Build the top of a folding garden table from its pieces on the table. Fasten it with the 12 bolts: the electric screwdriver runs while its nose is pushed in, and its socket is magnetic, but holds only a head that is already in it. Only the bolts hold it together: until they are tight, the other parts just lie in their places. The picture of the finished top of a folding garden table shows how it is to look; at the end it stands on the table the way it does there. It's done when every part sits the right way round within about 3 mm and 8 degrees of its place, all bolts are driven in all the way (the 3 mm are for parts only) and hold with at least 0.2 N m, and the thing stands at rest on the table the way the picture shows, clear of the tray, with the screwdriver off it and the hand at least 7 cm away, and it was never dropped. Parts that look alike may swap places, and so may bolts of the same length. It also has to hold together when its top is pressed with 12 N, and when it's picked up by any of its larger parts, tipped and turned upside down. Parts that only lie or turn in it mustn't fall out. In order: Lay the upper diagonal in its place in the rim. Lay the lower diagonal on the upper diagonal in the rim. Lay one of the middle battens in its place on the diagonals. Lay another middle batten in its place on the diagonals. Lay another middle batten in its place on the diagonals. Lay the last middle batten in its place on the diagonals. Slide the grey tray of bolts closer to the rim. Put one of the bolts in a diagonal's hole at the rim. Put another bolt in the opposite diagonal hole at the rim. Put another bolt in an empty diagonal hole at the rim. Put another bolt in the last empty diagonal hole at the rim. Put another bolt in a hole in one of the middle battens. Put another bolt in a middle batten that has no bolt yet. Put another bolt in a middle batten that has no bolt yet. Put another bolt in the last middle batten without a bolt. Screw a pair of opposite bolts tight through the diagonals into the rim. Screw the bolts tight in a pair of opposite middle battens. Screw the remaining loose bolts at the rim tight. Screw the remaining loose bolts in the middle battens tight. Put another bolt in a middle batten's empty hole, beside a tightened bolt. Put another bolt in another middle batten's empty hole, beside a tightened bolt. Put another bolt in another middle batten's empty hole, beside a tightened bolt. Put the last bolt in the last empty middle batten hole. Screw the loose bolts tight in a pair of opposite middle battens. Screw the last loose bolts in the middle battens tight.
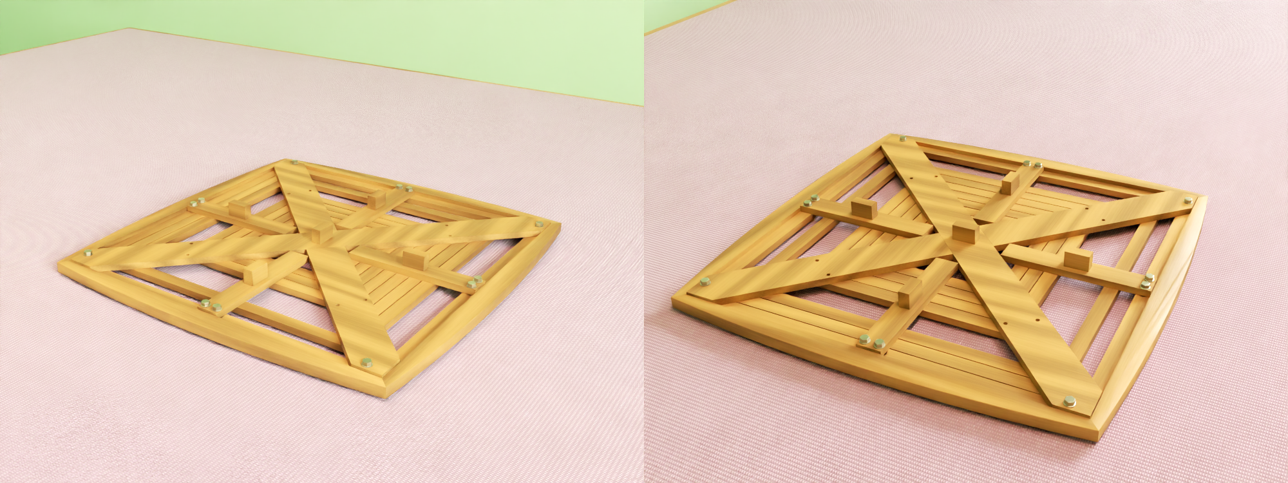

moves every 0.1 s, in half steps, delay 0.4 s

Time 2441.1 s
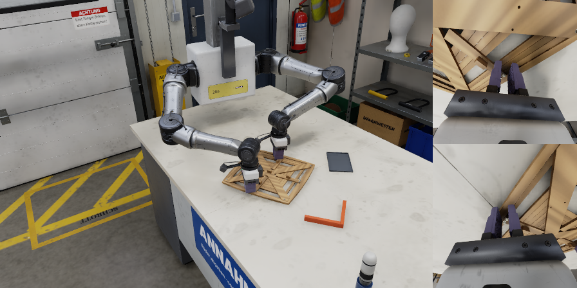C530 R522718532501600501490500599016e448664565 L557719587499600501489499599016e623648629

L500500500
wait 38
R500500500500500500494 L500500500500500500494
R500500502
R500500502500498500490 L500500500500500500490
hold
hold
hold
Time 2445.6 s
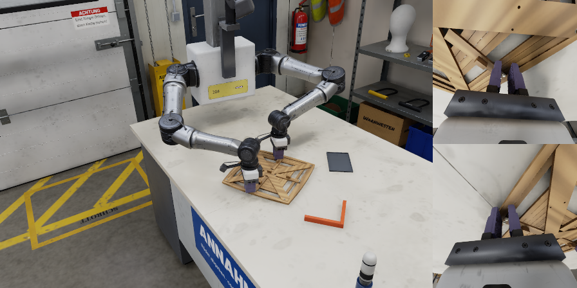C530 R522718532501600501490500599016e447664565 L557719587499600501489499599016e623648629

hold
hold
R500500502500518500500 L500500502500518500500
R500502508500554500500 L500500508500552500500
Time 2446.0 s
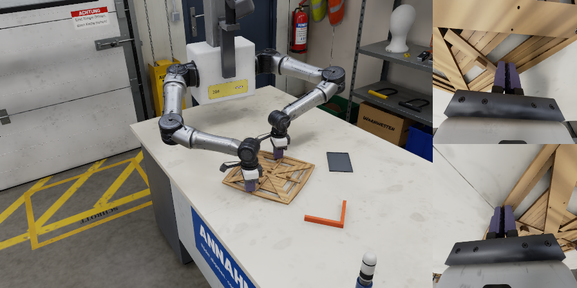C530 R522718532501600501489500599005e447664565 L557719587499600501489499599005e623648629

R502502510500580500500 L500500510500578500500
R504502512502586500500 L502500512500588500500
R504500512500588500500 L504500510500590500500e504486504
R506500510500588500500e502512502 L506500510500590500500
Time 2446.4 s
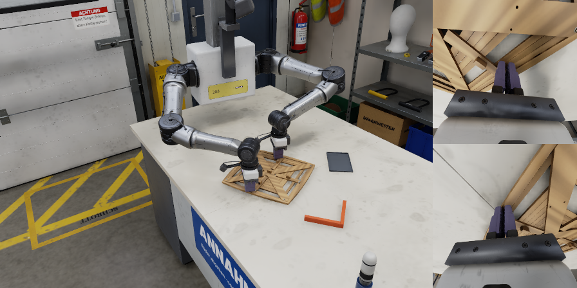C530 R522718532501600500495500600005e447664565 L557719587499600501494499600005e624647629

R510502508500588500500 L508502508500588500500e506486504
R510500508500590500500 L510500508500588500500
R510500506500572500500 L508500506502572500500
R506500504500536498500 L504500504500536500500
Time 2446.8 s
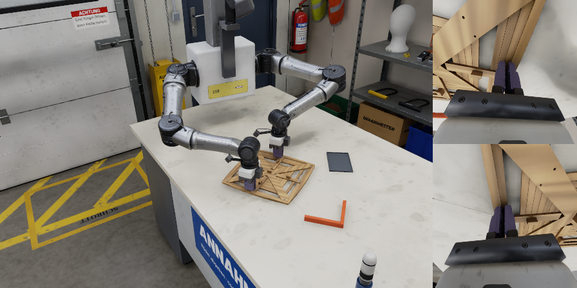C530 R523718534501600500555500583005e447666566 L557719590500600502555499584005e624646630

R502500500500510498505 L502500500500510500505
R500498500 L500498500
hold
hold
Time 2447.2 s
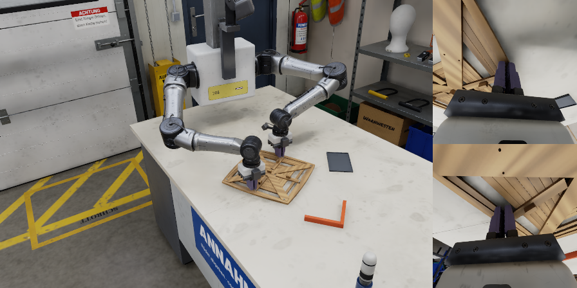C530 R525719535500600499594500535005e448669566 L559719592501600502593499536005e625644631

hold
hold
R496500500500482500500 L498500498500482500500
R494500496500446500500 L494500496500446500500
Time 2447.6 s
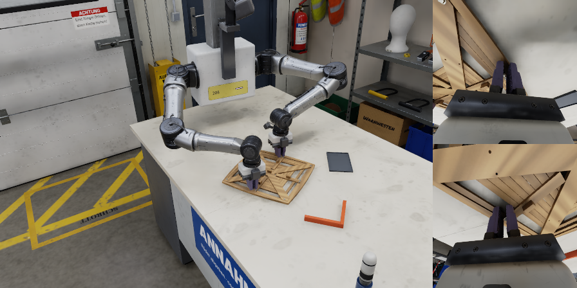C530 R525718535501600499595499531010e448669566 L559719593501600502595499531010e626643631

R492500494500418500500 L492500494500418500500e494506494
R490500492500410500500 L492500492500410500500
R492500490500408500500 L492500490500410500500
R494500490500408500500 L494500490500408500500
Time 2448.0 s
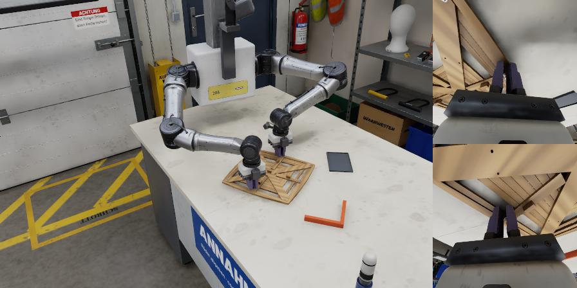C530 R524718535501600499591499541010e447669566 L559719592501600502591499542010e625644631

R496500492500428500500 L496500490500426500500
R498500494500464500500 L498500496500464500500
R500500498500490500496 L500500498500490500496
hold
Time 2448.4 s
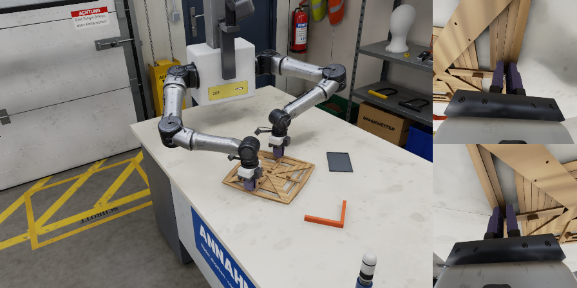C530 R523718534502600500552499586010e447667566 L557719590500600502552499586010e624646630

hold
hold
hold
hold
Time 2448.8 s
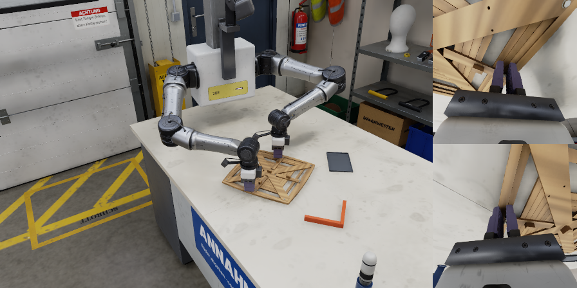C530 R522718533501600501520499598010e447666565 L557719589499600502520499598010e624647630

hold
hold
R500500502500518500500 L500500502500518500500e500490500
R502500506500554500500 L502500506500554500500
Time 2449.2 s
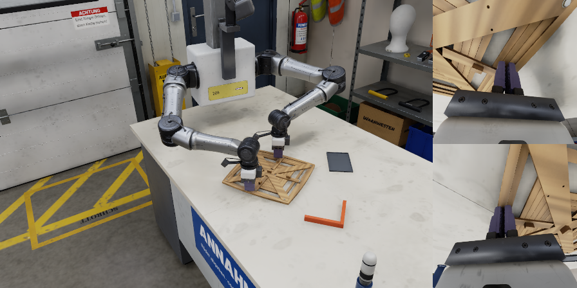C530 R522718533501600501521499598005e447666565 L557719589499600502520498598005e624647630

R504500508500580500500 L504502508500582500500
R508502512500590500500 L506502512500592500500
R510500510500592500500 L508500510500592500500
R510500508500592500500 L510500508500590500500e504484504
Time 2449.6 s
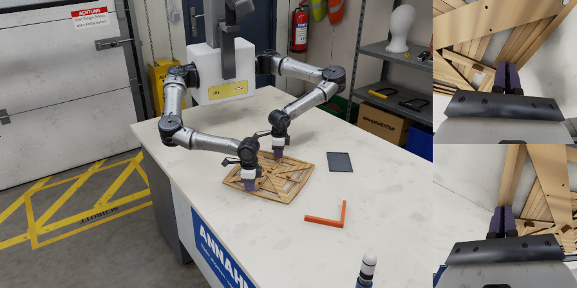C530 R522718533501600501526499597005e447665566 L557719589499600502525498597005e624647630

R508500506500572500500 L508500506500572500500
R504500502500536500500 L504500502500538500500
R502500500500510500505 L500498500500510500505
hold
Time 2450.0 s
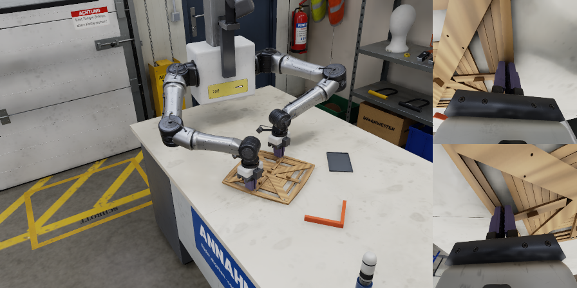C530 R524719534501600500579499561005e447667566 L558719591500600502579499561005e625645631

hold
hold
hold
hold
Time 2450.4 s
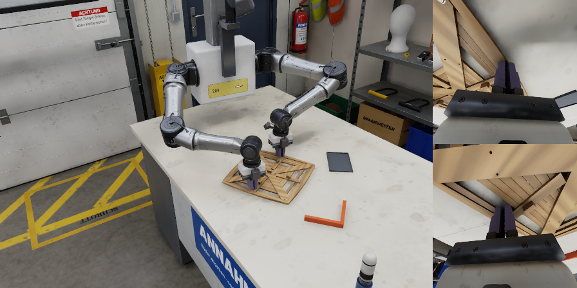C530 R525719535501600499595500531005e448668567 L559719592501600502595499531005e625643631

hold
hold
R498500498500482500500 L498500500500484500500
R492500496500448500500 L494500498500448500500
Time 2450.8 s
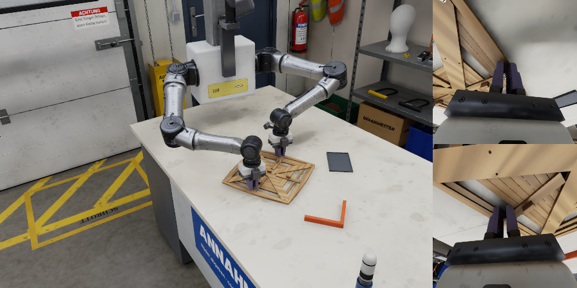C530 R525719535501600499595499531010e448668567 L559719592501600502595499532010e625643631

R490500494500422500500 L492500494500420500500
R490500492500412500500 L490500492500412500500e494508494
R494500492500410500506e496494496 L492500492500412500506
R496498490500412500500 L494502490500412500500e496508494
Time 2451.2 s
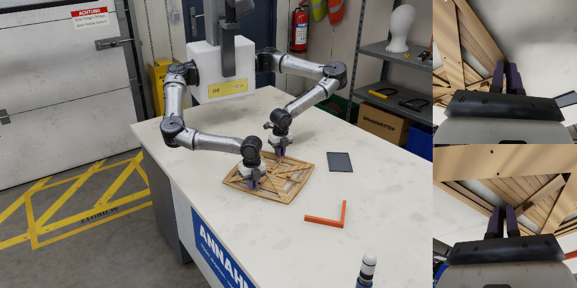C530 R525719535501600499593499536010e448668567 L559719592501600502593499536010e625643631

R496500490500412500500e500494496 L496502490500410500500
R498498488500410500500 L498496488500410500500
R500498490500428500500 L500500490500430500500
R500502496500464500500 L502504496500464500500
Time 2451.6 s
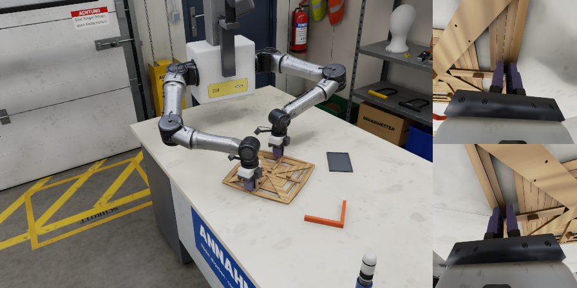C530 R523719534501600500553499585010e447666566 L557719590500600502553499585010e624646630

R500500500500490500500
L500500500
hold
hold
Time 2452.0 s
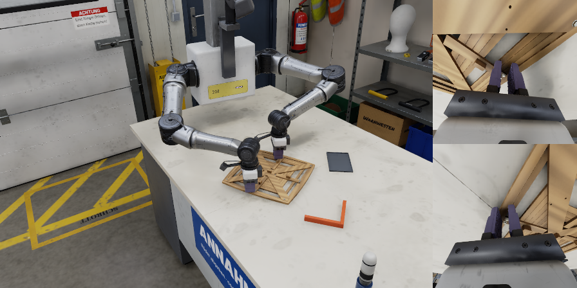C530 R522718532501600501493499600016e447664565 L557719587499600501493499600016e623647629

hold
hold
hold
hold
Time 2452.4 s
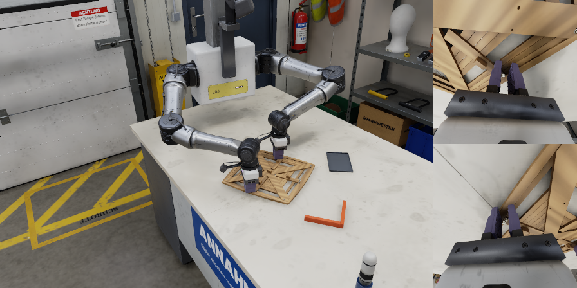C530 R522718532501600501489499599016e447664565 L557719587499600501489499599016e623647629

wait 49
R500500502500512500500 L500500502500510500500
R500500504500528500494 L500500504500522500494
R500500506500536500500 L500500506500530500500
R500500506500538500490 L500498506500534500490
R500500504500526500500 L500498504500526500500
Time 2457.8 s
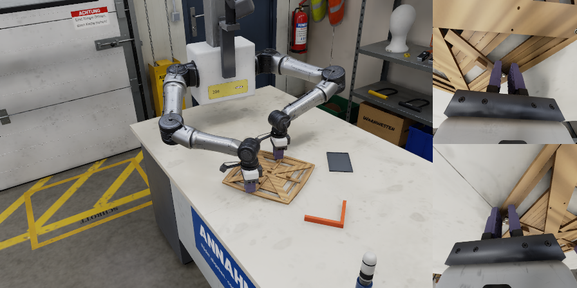C530 R522718532501600501489499599016e447664565 L557719587499600501489499599016e623647629

R500500502500510500500
hold
hold
hold
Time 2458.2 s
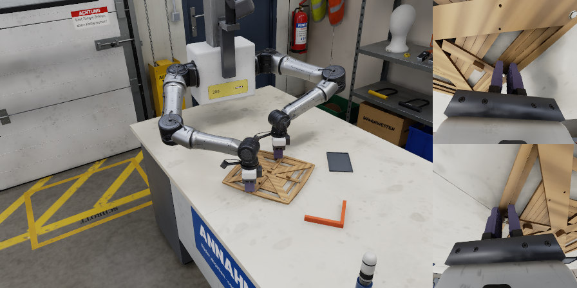C530 R522718533501600500516499599006e447665565 L557719589499600501513499599005e624646630

L500500500500502500500
R502500504500528500500 L500500504500530500500
R504500508500568500500 L502502508500568500500
R506500510500588500500 L506502510500590500500
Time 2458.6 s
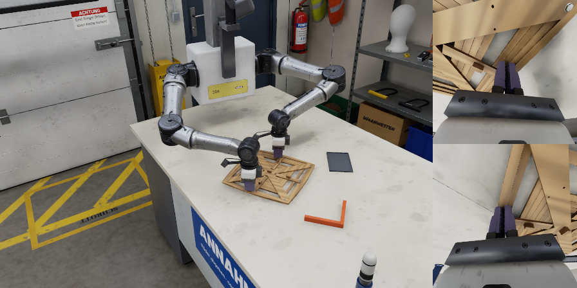C530 R522718533501600500518499598005e447665565 L557719589499600501515499599005e624646630

R508500510500592500500 L508502510500594500500
R508500508500594500500 L510502508500596500500e504486504
R510500506500592500500 L510500508500594500500
R508500504500566498500 L508500504500566500500
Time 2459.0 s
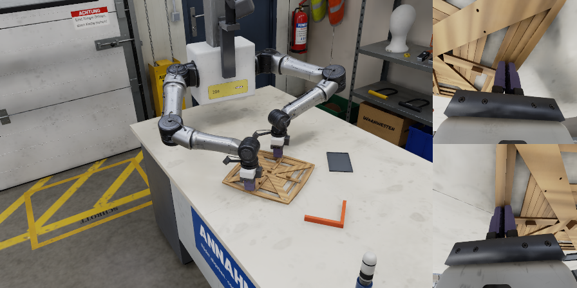C530 R523718534501600500542500591005e447666566 L557719590500600502539499592005e624646630

R504500502500528498515 L504500502500528500514
R500500500502506500505 L500500500500506500505
L500500500
hold
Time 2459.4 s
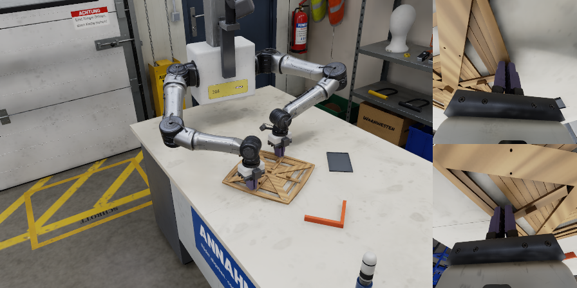C530 R524718535500600499591500542005e448668566 L559719592500600502590499543005e625644631

hold
hold
hold
hold
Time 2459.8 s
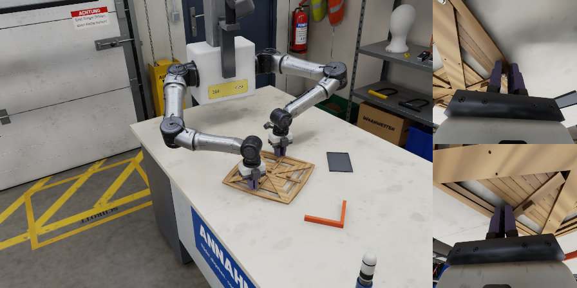C530 R525718535501600500595499530009e448669567 L559719593501600501595499531017e626643631

R500500500500498500500
R496500500500472500500 L496500498500472500500
R492500496500434500500 L492498494500434500500
R490500494500414500500 L490500492500414500500e492506492
R492500492500410500500 L490500492500410500500
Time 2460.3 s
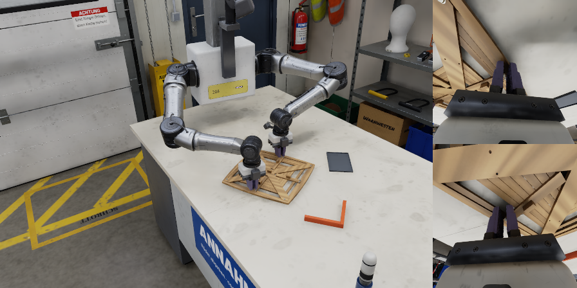C530 R525718535501600500595499531010e448669566 L559719593501600501595499532010e626643631

R494498490500410500500 L492500492500410500500
R496500490500410500500 L494500490500410500500
R498500492500436498500 L496500492500436500500e496504494
R498500496500474498496 L500500496500474500496
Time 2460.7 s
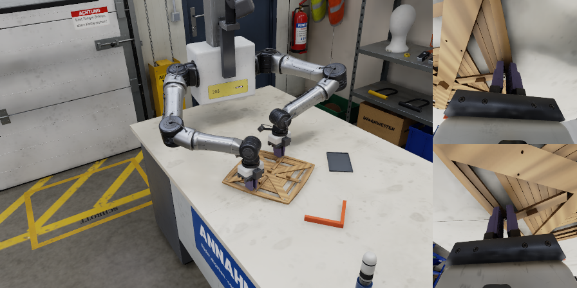C530 R524719535501600500575499566010e447667566 L558719591500600502574499567010e625645631

R498498500500494500500
L500498500
hold
hold
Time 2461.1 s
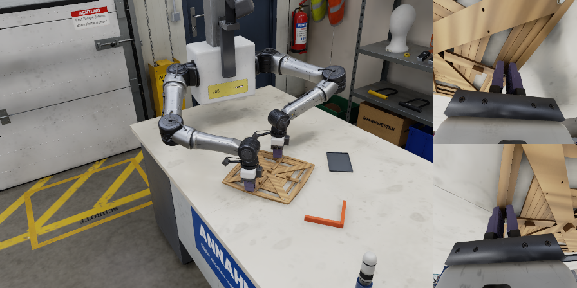C530 R523719533502600501521499598010e446666565 L557719589499600501520499598010e624647629

hold
hold
R500500500500500500497
R500500500500502500500
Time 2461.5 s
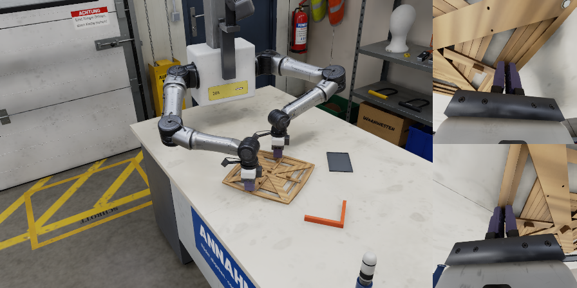C530 R522718533501600501521499598006e447666565 L557719589499600501520499598005e624646629

R502500504500524500500 L500500502500524500500
R502502508500556500507 L502500506500558500500
R504502510500576500500 L504500508500576500500
R506502510500578500500 L506500508500578500500e504488504
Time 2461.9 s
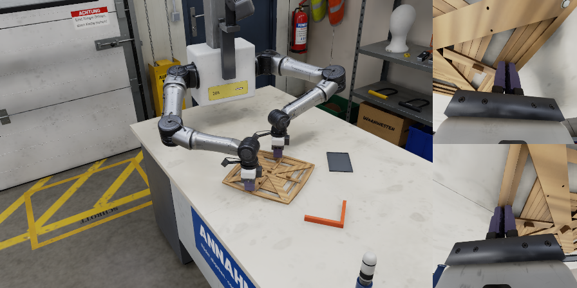C530 R522718533501600501521499598005e447666565 L557719589499600501520499598005e624646629

R504502506502554500500 L504500506500556500500
R502502502502522500514 L502500502500524500514
R500500500500506500505 L500500500500504500505
hold
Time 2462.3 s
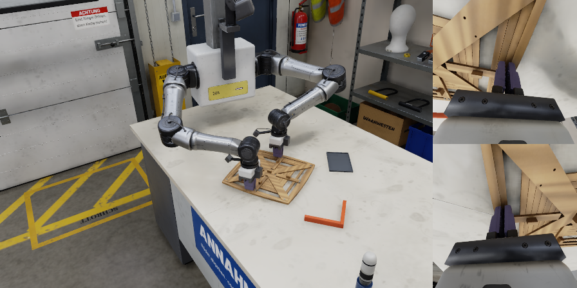C530 R523718534501600500554499584004e446667566 L557719590500600502553499585005e624646630

hold
hold
hold
hold
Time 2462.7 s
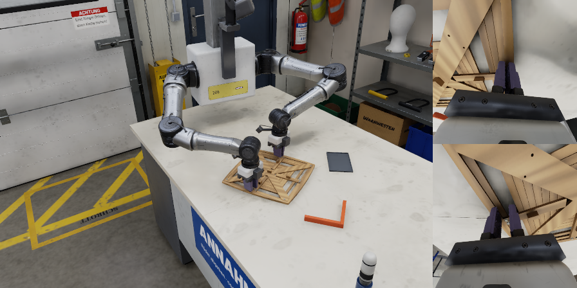C530 R524719535501600500573499568018e447667566 L558719591500600502573499569005e625645630

hold
R500500500500498500500
R498500498500474500500 L498500498500476500500
R496500494500442500506 L496500494500442500506
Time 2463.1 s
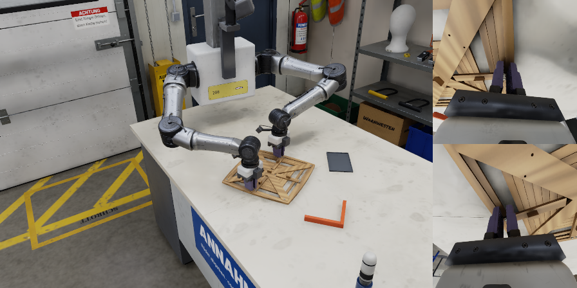C530 R523718534501600500573499568010e447667566 L558719591500600502572499569010e625645630

R494500492500426500500 L494500490500424500500
R494500490500420500500 L496502490500420500500e494506494
R498500488500418500500 L498500490500420500500
R500500490500420500500 L500500490500420500500
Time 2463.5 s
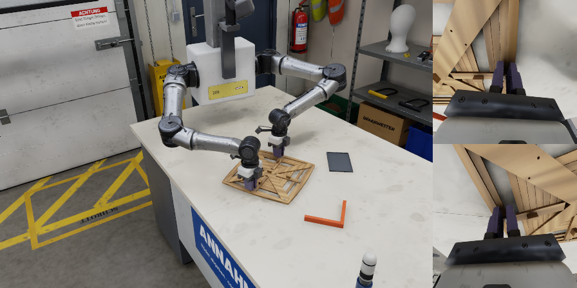C530 R523718534501600500563499578010e447667566 L557719591500600502562499578010e625645630

R502500494500444500500 L500500492500444500500
R500500498 L500500496500478500500
R500500500500496500500 L500500500500496500500
hold
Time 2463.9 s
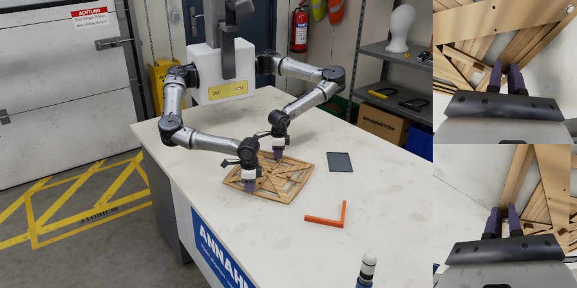C530 R522718532501600501507499600016e447666565 L557719588499600501506499600016e624647629

R500500500
hold
hold
hold
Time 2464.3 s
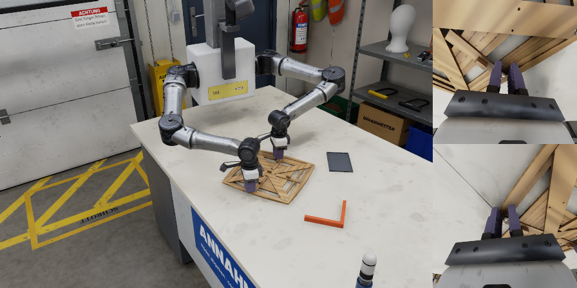C530 R522718532501600501489499599016e447665565 L557719587499600501489499599016e624648629

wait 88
R500500500500510500500 L500500500500500500494
R500500504500534500500
R502502508500556500500 L500500502500500500490
R502502510500572500500
R502500510500576500494
R502500508500568500500
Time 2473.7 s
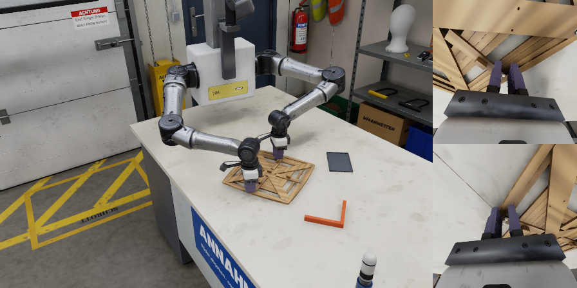C530 R522718532501600501496499600016e447665565 L557719587499600501489499599016e624648629

R502500504500550500490 L502502502500518500500
R502500502500524500500 L502502506500552500500
L502502510500578500500
L504502512500588498500e502488502
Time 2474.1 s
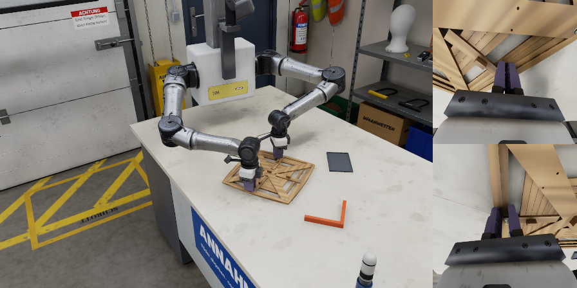C530 R523718534501600500547499588016e447666565 L557719587499600501489499599005e624648629

R502500502500514500500 L506502512500590498500
R504500504500546500500 L506500510500588500500
R506500506500570500500 L508500510500588500500
R508500506500578500500 L510500508500588500500
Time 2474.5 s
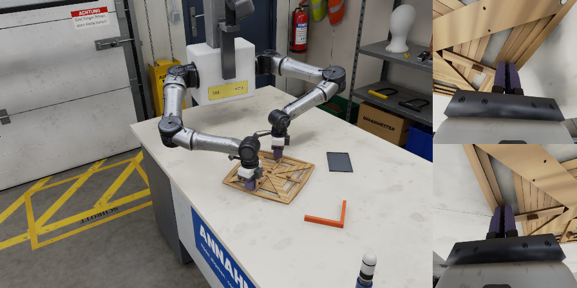C530 R523718534501600500561499579005e447667566 L557719590500600501540499592005e624647630

R508500504500564500500 L508500506502572500500
R504500502500532500500 L504500504502536500500
R500500502500508500514 L502500502500510500515
R500500500500500500504 L500498500500502500504
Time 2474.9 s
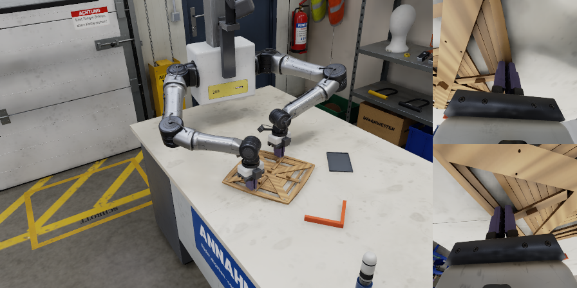C530 R524719535501600500586499551005e447667566 L558719592500600501584499554005e625645631

R500500500
hold
hold
hold
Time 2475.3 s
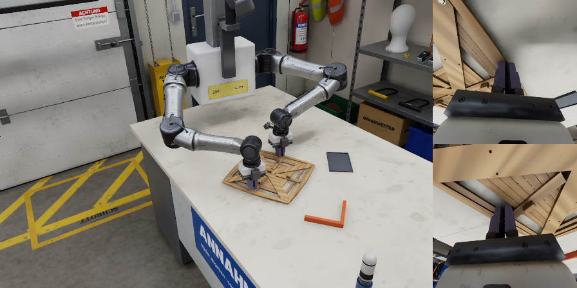C530 R525718535501600499595499531005e448669566 L559719593501600501595499531005e626645632

hold
hold
hold
hold
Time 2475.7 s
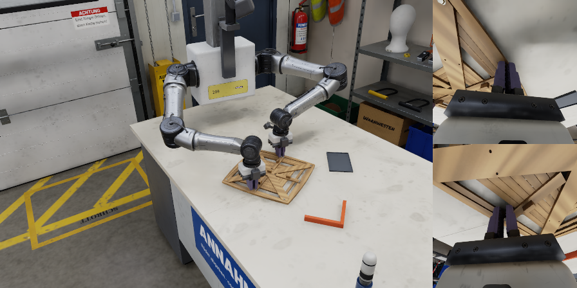C530 R525718535501600499595499531009e448668566 L559719593501600501595499531005e626645632

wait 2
R498500500500482500500 L498500500500482500500e498494496
R494500496500446500500 L494500496500446500500
R490498494500418500500 L490500494500418500500
R490498492500410500500 L490500492500410500500
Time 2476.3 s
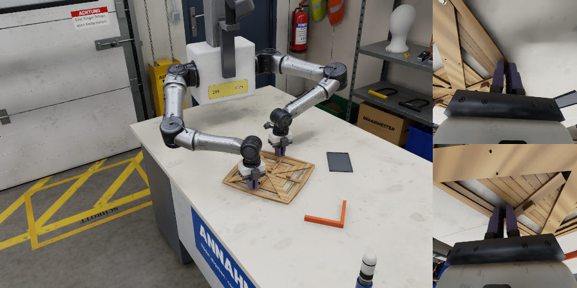C530 R525719535501600499595499531009e448668566 L559719593501600501595499531009e626644632

R492500490500410500500 L494500490500410500500e494508492
R496500490500408500500e500490498 L494500488500408500500
R496500492500426500500 L496500492500426500500
R498500494500462500500 L498500496500462500500
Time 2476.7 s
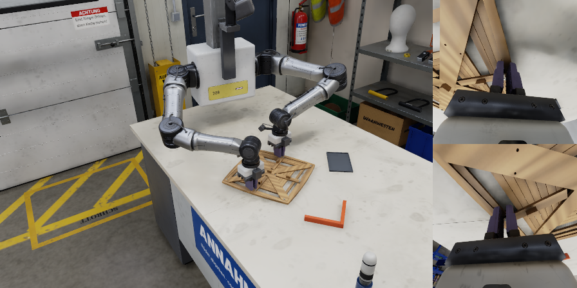C530 R524718535501600500578499563009e447668566 L558719592500600502578499563009e625645631

R498504498500490500497 L500504500500490500497
R500500502500500500500
hold
hold
